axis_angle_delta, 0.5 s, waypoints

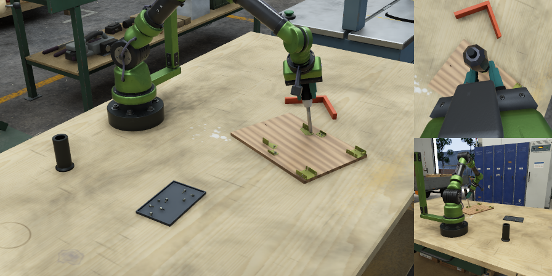R 462 194 888, -10 51 -85, 88 45 17, 28. Camera 1064 -1059 1503, -53 70 -48, 80 59 -2

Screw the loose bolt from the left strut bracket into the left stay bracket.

position: 0.0 -0.1 0.0; rotation: -0.71 0.69 -0.12 0.1; gripper: 0.0
